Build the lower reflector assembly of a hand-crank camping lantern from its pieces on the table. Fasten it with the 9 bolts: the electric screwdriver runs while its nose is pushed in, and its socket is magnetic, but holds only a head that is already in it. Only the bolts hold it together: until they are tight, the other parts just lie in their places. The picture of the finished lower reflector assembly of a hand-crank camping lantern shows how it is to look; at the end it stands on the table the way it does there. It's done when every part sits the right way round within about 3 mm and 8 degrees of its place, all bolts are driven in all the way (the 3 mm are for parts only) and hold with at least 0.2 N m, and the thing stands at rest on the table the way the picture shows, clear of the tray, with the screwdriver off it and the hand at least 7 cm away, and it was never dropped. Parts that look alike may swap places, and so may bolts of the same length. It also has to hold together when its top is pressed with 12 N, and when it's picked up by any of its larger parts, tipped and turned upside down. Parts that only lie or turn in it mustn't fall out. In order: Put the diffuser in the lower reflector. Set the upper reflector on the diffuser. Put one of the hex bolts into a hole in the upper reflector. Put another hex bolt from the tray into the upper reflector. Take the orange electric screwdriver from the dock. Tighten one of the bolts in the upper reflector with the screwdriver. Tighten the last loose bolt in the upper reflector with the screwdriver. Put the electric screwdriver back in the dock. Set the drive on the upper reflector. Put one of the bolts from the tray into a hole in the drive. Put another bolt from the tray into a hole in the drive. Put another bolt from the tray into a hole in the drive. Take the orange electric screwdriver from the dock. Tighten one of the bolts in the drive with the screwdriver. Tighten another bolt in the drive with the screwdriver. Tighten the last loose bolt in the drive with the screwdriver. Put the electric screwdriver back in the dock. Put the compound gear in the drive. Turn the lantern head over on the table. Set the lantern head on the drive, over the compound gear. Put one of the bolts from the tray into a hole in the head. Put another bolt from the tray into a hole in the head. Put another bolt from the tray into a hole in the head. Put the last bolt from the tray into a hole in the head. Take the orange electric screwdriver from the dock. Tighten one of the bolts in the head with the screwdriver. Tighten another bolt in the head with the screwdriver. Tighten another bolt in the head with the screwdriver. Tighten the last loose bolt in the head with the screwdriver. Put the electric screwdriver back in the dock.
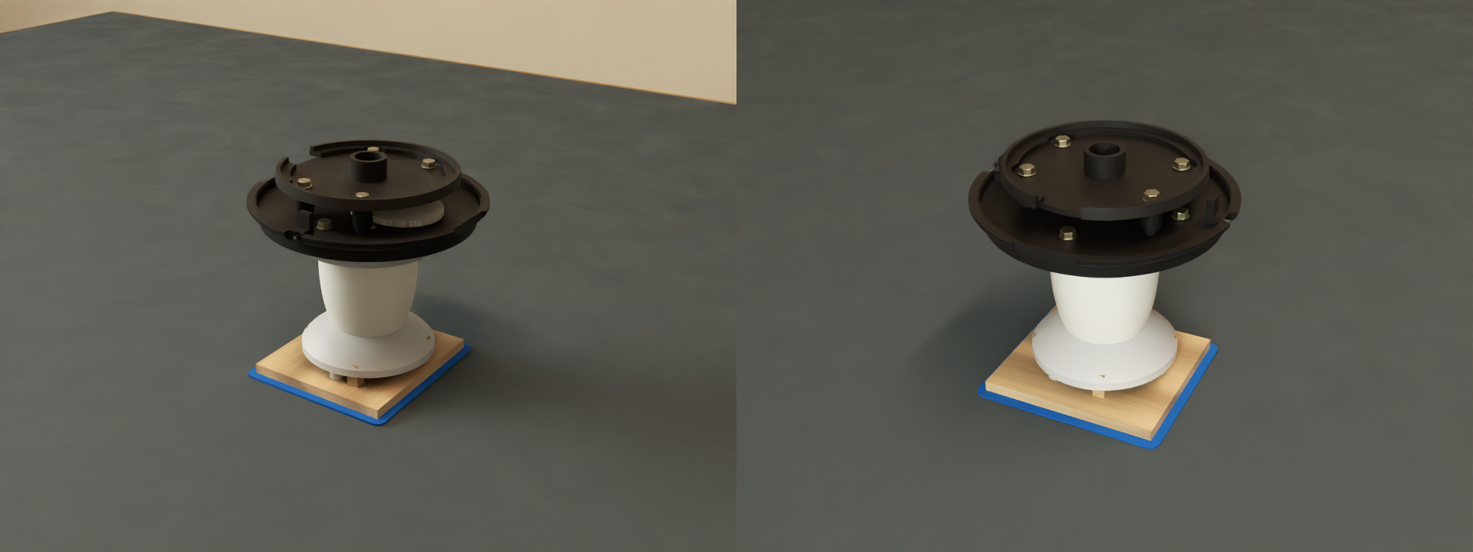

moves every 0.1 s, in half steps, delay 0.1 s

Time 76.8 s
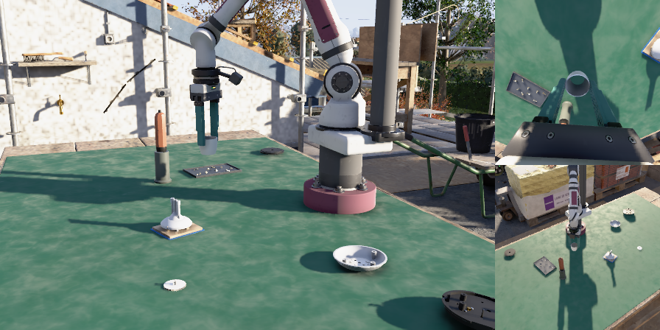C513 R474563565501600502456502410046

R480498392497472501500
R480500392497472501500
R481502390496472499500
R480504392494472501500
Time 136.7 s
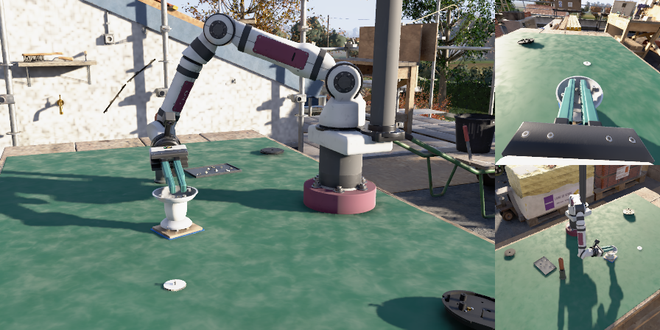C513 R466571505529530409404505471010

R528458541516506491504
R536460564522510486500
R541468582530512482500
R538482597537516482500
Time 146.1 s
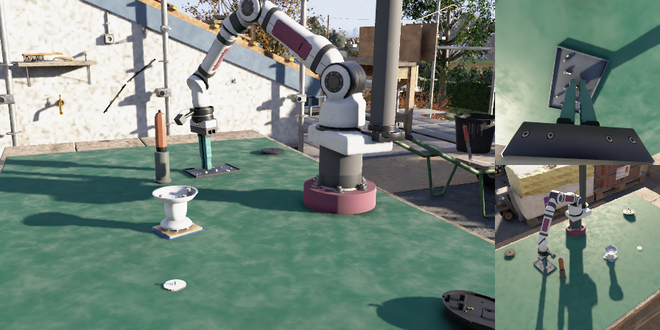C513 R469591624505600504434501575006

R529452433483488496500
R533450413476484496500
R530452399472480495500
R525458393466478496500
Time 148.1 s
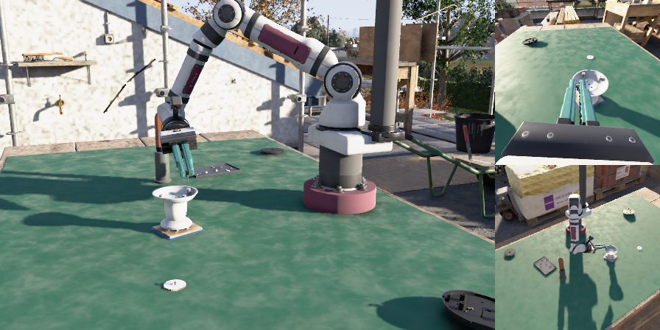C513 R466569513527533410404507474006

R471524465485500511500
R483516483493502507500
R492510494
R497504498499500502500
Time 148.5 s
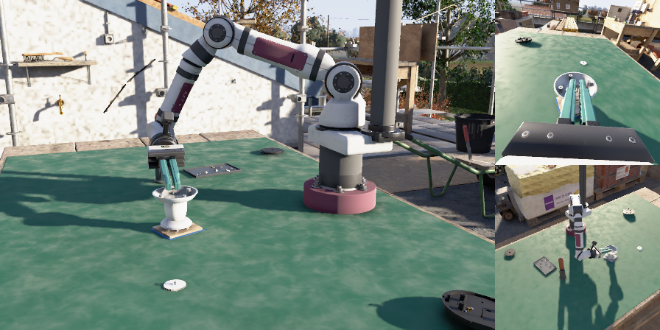C513 R462573508526528407404499473006

hold
hold
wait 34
R500500500500502500500
R500500500503504499500
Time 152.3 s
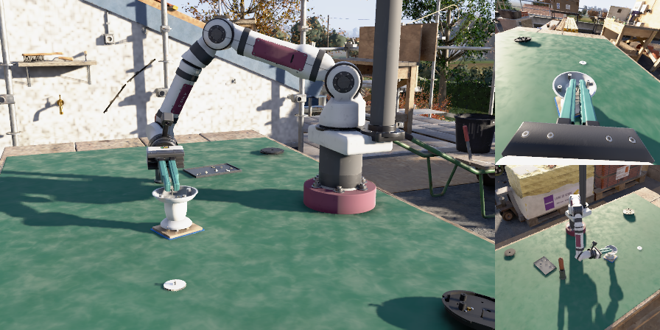C513 R462573508526528407404499473006

R500502500
R500506500
R500506500
R500506500
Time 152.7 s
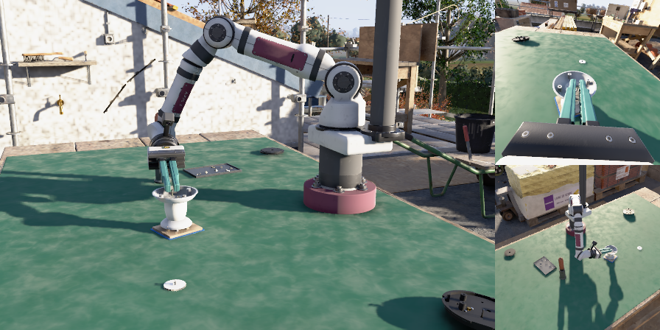C513 R462574508524529407403499474006

hold
R500502500
hold
hold
hold
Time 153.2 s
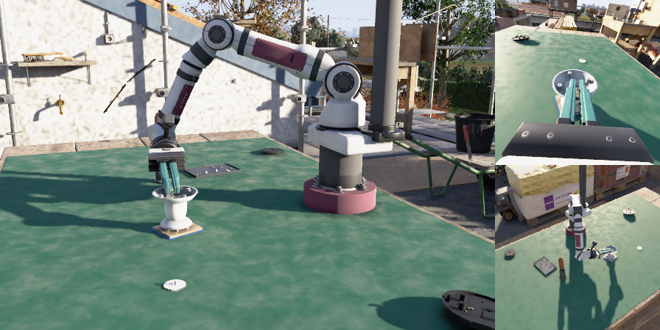C513 R462575508524529407403499475006

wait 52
R500500500500500500514
R500500500500500500504
hold
hold
R500498500
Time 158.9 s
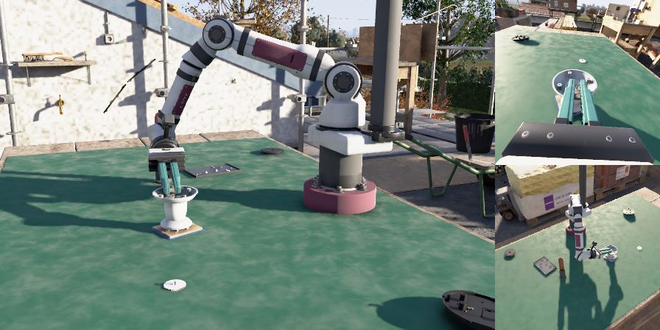C513 R462575508524529407403499475010

R499496502
R501488503
R502476504
R506462512502500501500
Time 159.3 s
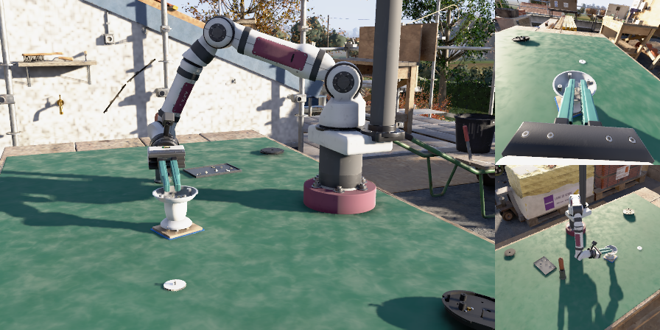C513 R462572508524529407403499475010

R517448521505498503500
R524438536507498507534
R526432550511496512500
R526432564518492520500
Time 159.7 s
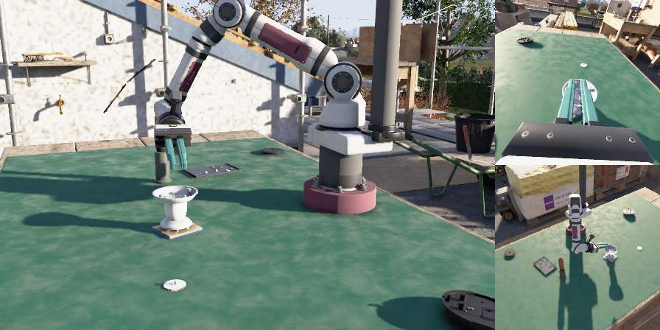C513 R466559516522536409403495474016

R519436574525490524500
R510444584528488529500
R501452593533486533500
R494458598538484533500
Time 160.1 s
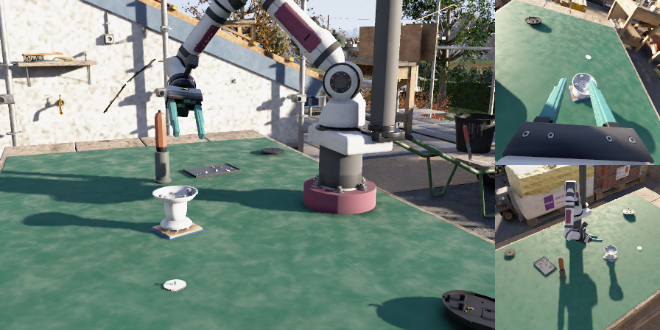C513 R469547533518558421408481465044

R484462601541482533500
R476466602542482531500
R471470606546482529500
R464476609545482526500
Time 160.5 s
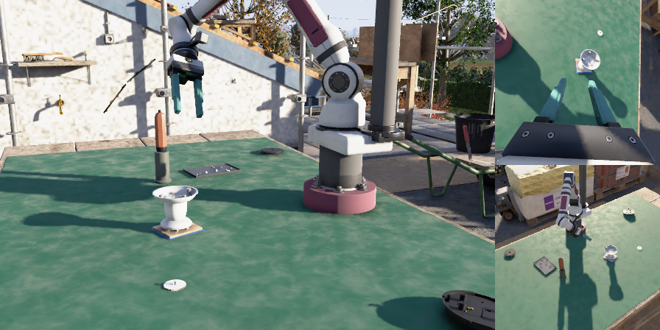C513 R465540555510582444418475448044

R457482609546482522500
R453488606544484518500
R449492606543484515500
R444502602540484513500
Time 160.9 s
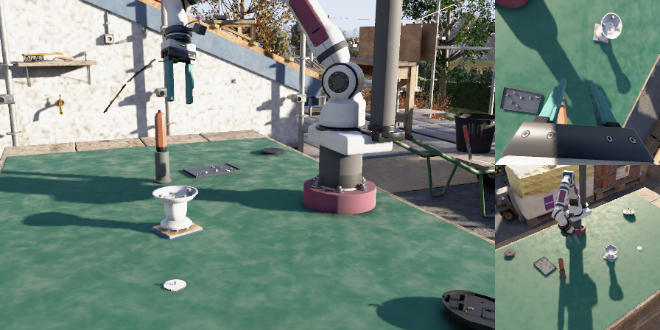C513 R456537577504596472429483432044

R440512597538486509500
R443526587534488507500
R447538570527490507500
R456552550519492504500
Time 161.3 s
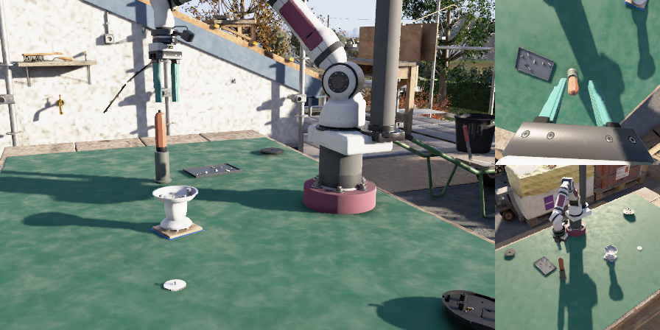C513 R444542595501600494436496423044

R470562530512496504500
R483566515508498503500
R491560506
R497546501
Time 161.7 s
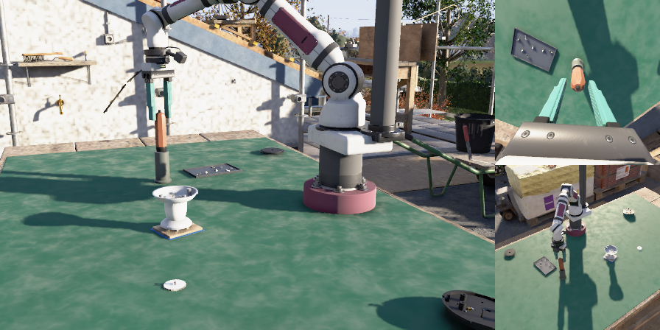C513 R440555599500600500438500422044

R500528500
R500514500
hold
hold
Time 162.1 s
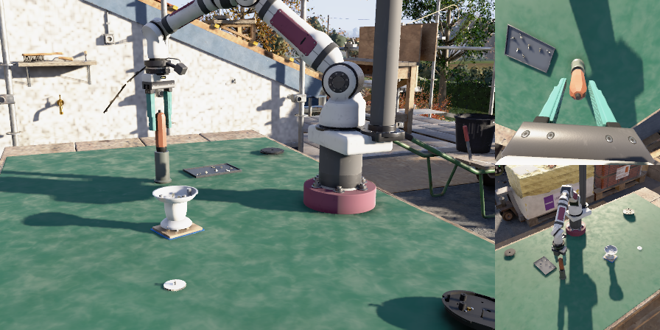C513 R440559599500600500438500422044

R500500500
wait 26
R500504500
R500512500
R501522498
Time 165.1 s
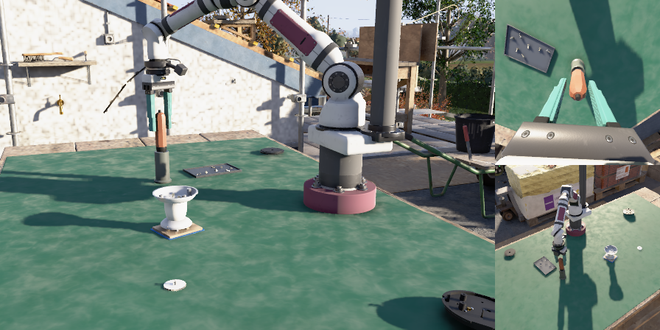C513 R440560599500600500438500422044

R501532498
R499536497
R498532499
R500522500
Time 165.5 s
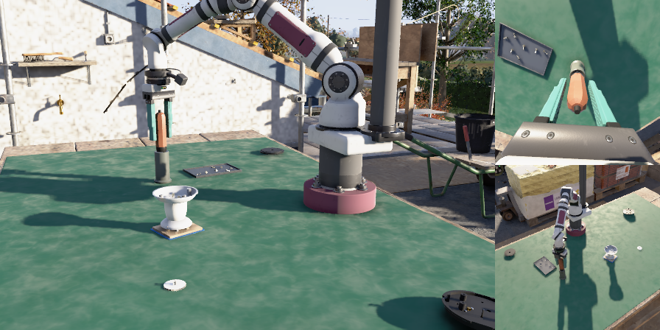C513 R440567599500600500438500422044

R500512500
R500506500
hold
hold
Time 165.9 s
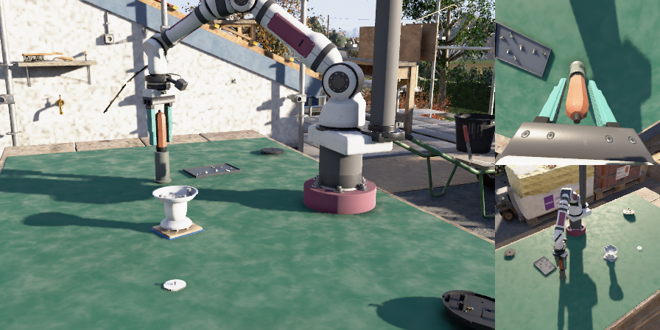C513 R440569599500600500438500422044

R500500500500500500460
R500500500500500500460
R500500500500500500460
R500500500500500500463
hold
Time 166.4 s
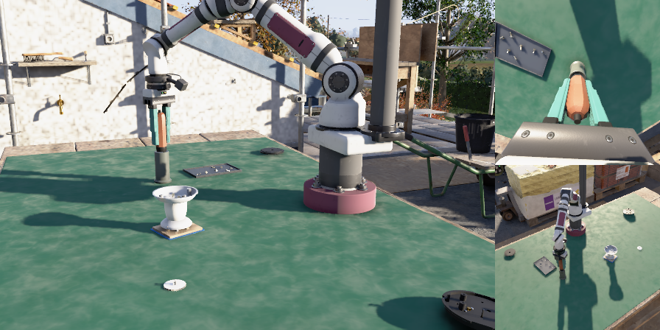C513 R440569599500600500438500422029

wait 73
R500496500
R500488500
R500472500
R500450500
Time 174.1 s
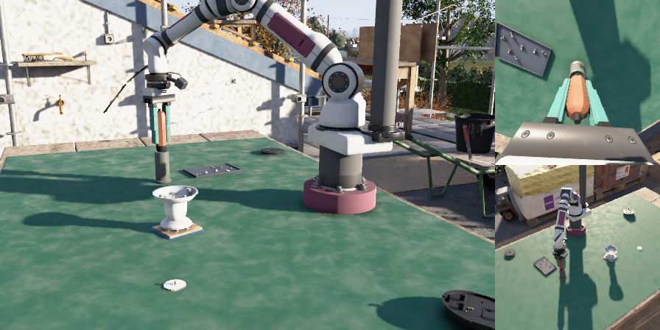C513 R440566599500600500438500422029

R500434500
R501424496500498500500
R504420488500494500500
R509426470502486501500
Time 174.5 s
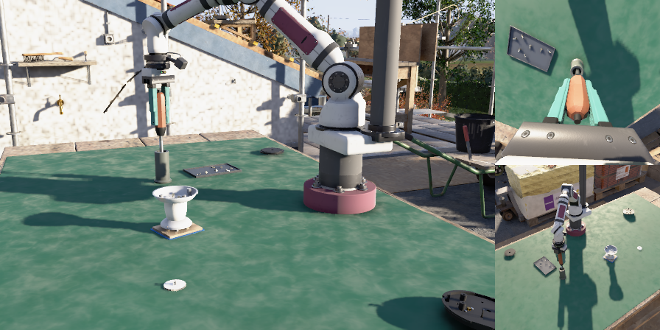C513 R441551598499600500439500421029

R515440447502480501500
R522458425503472502500
R526474409503468502500
R530484399502468501500
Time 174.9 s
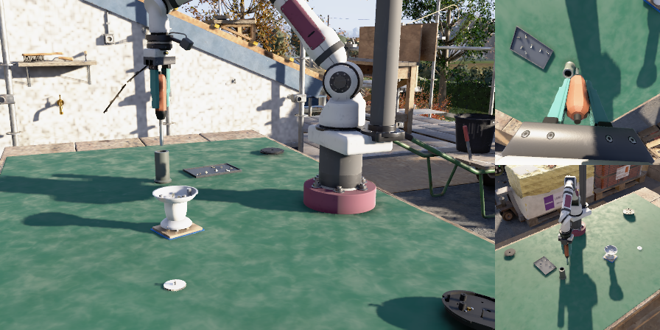C513 R445542583497600503455501411029

R531488395502468501500
R532492393501468503500
R532496393501468503500
R531500395501468503500
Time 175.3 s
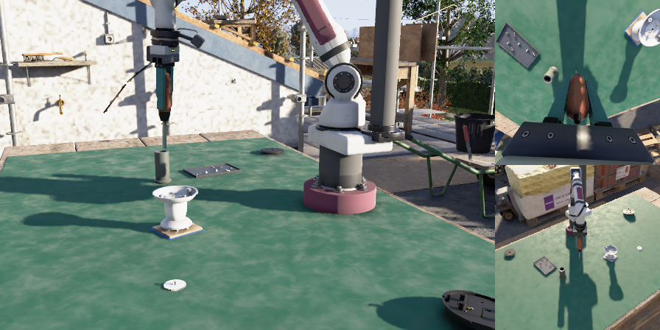C513 R451540561493600504477502403029

R531500395501468503500
R531502395498468503500
R532506393498468503500
R531508395498468503500
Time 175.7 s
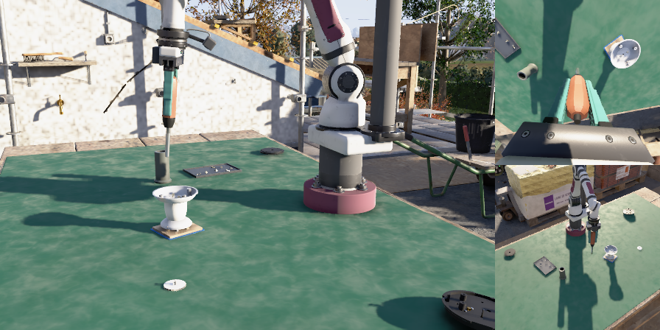C513 R457541539490599503500503400029

R531510395498468503500
R529514398498466503500
R527520404499466504500
R523524421501472503500
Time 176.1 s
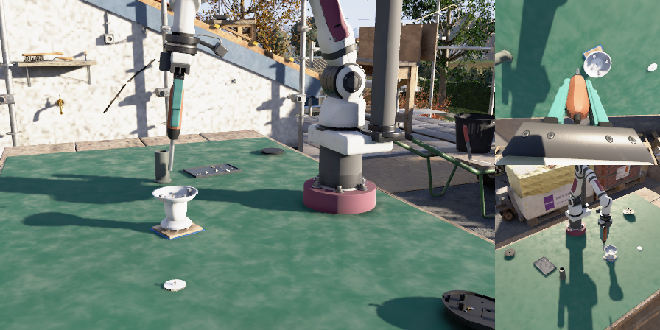C513 R463544518486599501523504403029

R518524442499478502500
R511518466497484501500
R504512483
R502506494
